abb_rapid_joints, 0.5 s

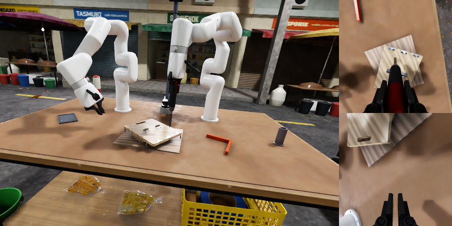R joints -18 1 6 138 27 63 -83, 404 -316 106, -21 47 -86, 76 -48 -45, 8. L joints 46 -6 -13 117 -1 66 102, 446 84 270, 4 -4 -100, 93 -36 5, 30. Camera 1171 142 391, -94 -9 -32, -12 99 7
T_ROB_R: MoveAbsJ [-18.1,1.3,6.2,138.2,27.3,62.8,-83.2], vmax, fine, tool0;
T_ROB_R: g_MoveTo 8.0;
T_ROB_L: MoveAbsJ [46.0,-5.8,-13.2,116.9,-1.1,66.2,102.0], vmax, fine, tool0;
T_ROB_L: g_MoveTo 29.5;

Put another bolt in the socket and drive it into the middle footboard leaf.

T_ROB_R: MoveAbsJ [-19.8,-2.1,4.0,141.4,24.4,58.1,-50.5], vmax, fine, tool0;
T_ROB_R: g_MoveTo 9.0;
T_ROB_L: MoveAbsJ [44.5,-3.7,-14.3,117.9,-1.9,65.4,99.7], vmax, fine, tool0;
T_ROB_L: g_MoveTo 15.4;
